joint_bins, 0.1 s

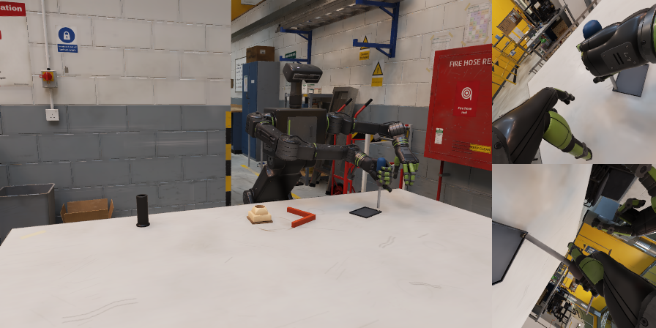R joints 77 0 -95 88 4 -78 8, 577 102 135, 84 -45 -31, 45 89 -10, 0, tips 65 96 79, 21 44 87, 5 39 82, -11 36 77, -29 44 74. L joints 72 66 -69 113 66 -65 33, 500 269 121, -1 0 -100, -97 26 1, 96, tips 15 11 123, 23 -104 125, 6 -104 125, -10 -40 66, -21 -40 60. Torso joints 326. Base. Camera 1670 -855 468, -92 33 -19, 34 94 1

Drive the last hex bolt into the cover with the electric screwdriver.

129 127 127 128 128 129 126 0 128 128 128 128 128 128 128 128 128 128 128 128 128 128 128 128 128 128 128 128 128 128 255 128 128 128 128 128 128 128 128 128 128 128 128 128 128 128 128 128 128 128
